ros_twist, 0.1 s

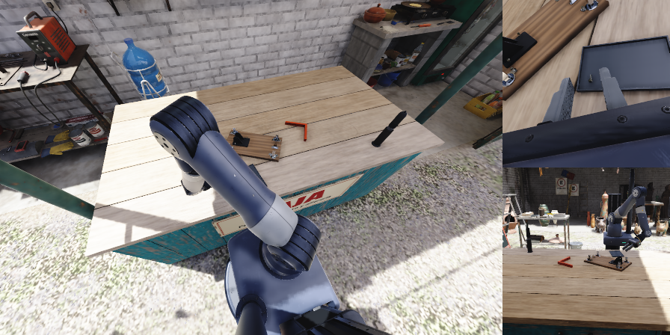R 440 68 814, 36 -78 -51, -91 -41 -2, 36. Base. Camera 9 132 1469, 54 -18 -82, -31 -95 0

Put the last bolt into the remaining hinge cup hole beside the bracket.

twist: {linear: {x: 0.000, y: 0.001, z: -0.025}, angular: {x: -0.04, y: 0.03, z: 0.03}}
gripper: {position: 0.036}
cmd_vel: {linear: {x: 0.000, y: 0.000}, angular: {z: 0.00}}
